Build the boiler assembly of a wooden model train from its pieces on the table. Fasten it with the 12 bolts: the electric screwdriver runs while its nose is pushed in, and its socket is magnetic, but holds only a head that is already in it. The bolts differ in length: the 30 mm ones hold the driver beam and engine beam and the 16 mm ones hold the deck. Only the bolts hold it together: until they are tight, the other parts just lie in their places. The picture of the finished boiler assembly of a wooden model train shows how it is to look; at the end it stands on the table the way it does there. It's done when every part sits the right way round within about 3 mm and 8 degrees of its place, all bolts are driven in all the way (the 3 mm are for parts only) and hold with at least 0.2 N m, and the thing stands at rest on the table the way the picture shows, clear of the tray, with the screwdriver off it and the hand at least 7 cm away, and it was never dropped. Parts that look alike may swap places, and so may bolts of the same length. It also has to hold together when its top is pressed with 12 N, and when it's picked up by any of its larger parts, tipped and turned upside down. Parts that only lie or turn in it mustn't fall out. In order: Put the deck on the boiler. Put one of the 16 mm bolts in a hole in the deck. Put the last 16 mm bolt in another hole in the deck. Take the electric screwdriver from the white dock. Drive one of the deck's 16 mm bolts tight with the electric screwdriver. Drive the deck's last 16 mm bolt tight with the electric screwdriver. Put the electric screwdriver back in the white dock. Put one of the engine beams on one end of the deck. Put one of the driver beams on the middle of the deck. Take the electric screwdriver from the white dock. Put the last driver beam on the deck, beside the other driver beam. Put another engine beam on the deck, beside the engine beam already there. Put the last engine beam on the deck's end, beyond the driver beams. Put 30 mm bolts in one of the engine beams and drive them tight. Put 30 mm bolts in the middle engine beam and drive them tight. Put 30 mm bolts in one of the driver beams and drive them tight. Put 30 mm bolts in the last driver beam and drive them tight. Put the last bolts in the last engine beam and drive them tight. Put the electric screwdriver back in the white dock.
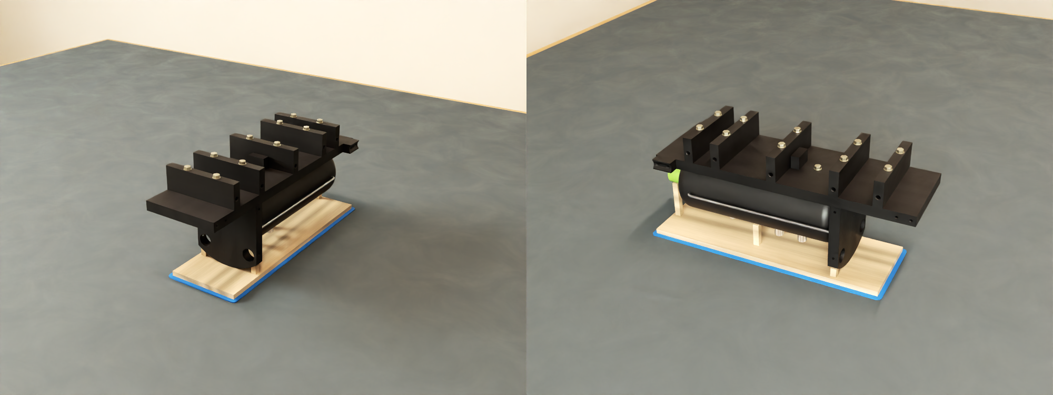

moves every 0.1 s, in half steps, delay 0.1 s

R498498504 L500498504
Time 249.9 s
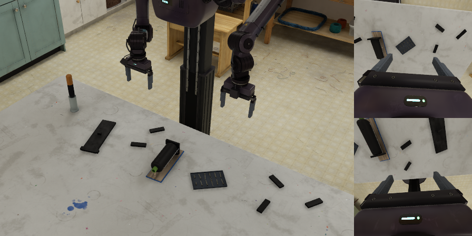C538 R456765646500600500416500555110e456741731 L557749575500600500584500445110e597638625

hold
hold
R501500503
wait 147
B500501500
B500507500
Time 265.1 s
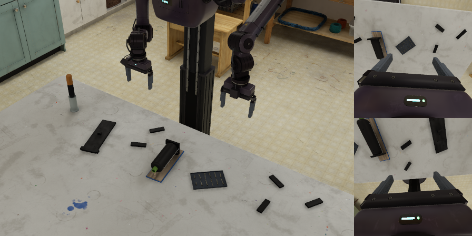C538 R457765646500600500416500555110e456741731 L557749575500600500584500445110e597638625

B500517500
B500527500
B500536500
R508498497 B500543500
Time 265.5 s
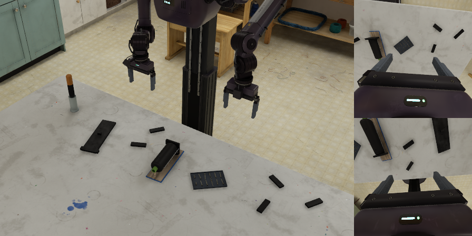C538 R463765642500600500416500555110e465741725 L564748571500600500584500445110e606638619

B500547500
B500549500
B500548500
B500545500
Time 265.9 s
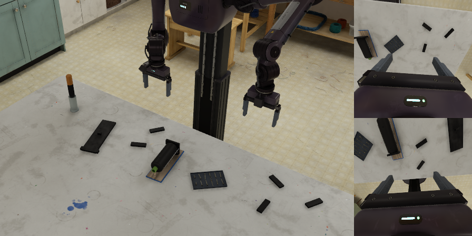C538 R482765629500600500416500555110e483741713 L583749558500600500584501445110e624638607

B500540500
B500534500
B500525500
B500515500
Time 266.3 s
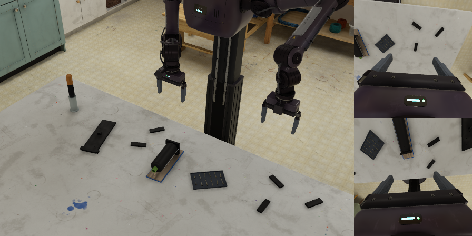C538 R496765620500600500416500555110e495741705 L597749549500600500584501445110e636638599

hold
hold
hold
hold
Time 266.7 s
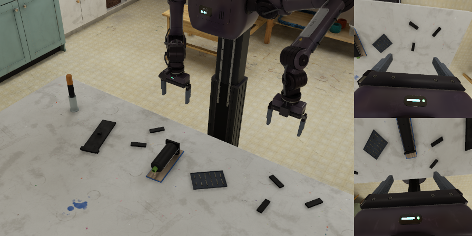C538 R497765620500600500416500555110e496741705 L598748549500600500584500445110e637638598

hold
hold
hold
hold
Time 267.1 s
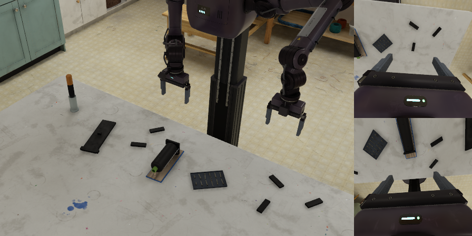C538 R498765619500600500416500555110e496741704 L598749548500600500584500445110e637638598

hold
hold
hold
hold
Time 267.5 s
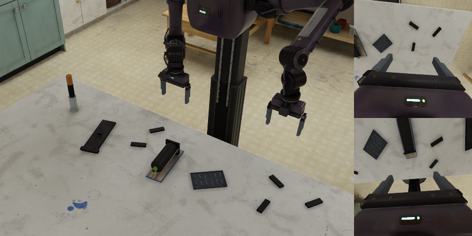C538 R497765619500600500416500555110e496741705 L598748549500600500584500445110e637638598

hold
hold
hold
R493502506500506500500
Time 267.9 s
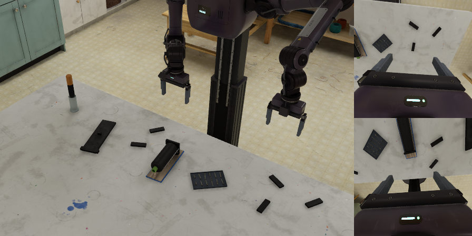C538 R497765619500600500416500555110e496741704 L598749548500600500584500445110e637638598

R479510508500518500500
R459522513500534500500
R444534517500550500500
R432542520500560500500
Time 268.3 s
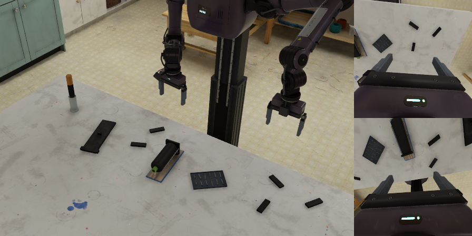C538 R491768621500600500428500570110e494742708 L598749548500600500584500445110e637638598

R427544522497564501500
R426544524497564501500
R426544524500564500500
R425544522500566500500
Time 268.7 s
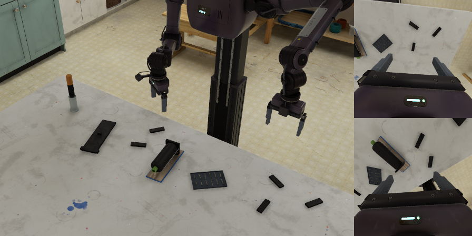C538 R475779625500600500470500595110e492742713 L598748548500600500584500445110e637638598

R420548524499570502500
R417550525499574502497
R417550525499574502500
R415550524499574502496 L500498504
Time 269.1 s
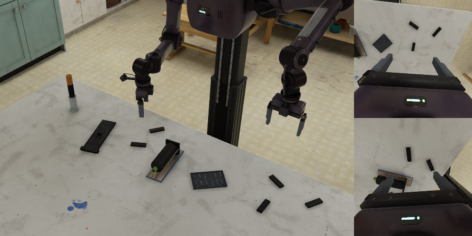C538 R457790630500600500524500597110e492742712 L598749548500600500584500445110e637638598

R415550524500574500506
R418548523500572500500
R418548523499572502500
R420548524499570502500
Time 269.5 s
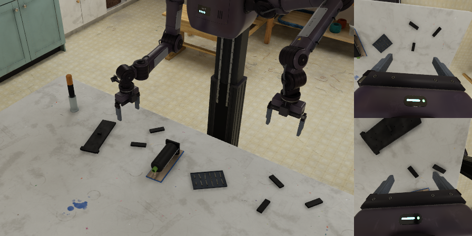C538 R439801635500600500573500569106e492741704 L598749548500600500584500445110e637638598

R424544523499568502500
R425542522499566502503
R426542520499564502500
R426542520499564502495
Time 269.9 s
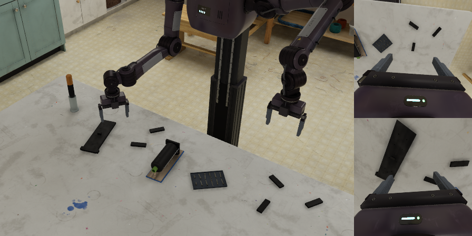C538 R422811640500600500597500523109e488739692 L598749548500600500584500445110e638638598

R428542519500562500500
R438536516500554500500
R453524512499538502505
R473514508499524502500
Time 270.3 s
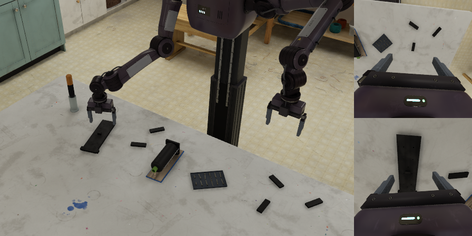C538 R407820644500600500598500479104e478733681 L598749548500600500584500445110e638638599

R489504506
hold
hold
hold
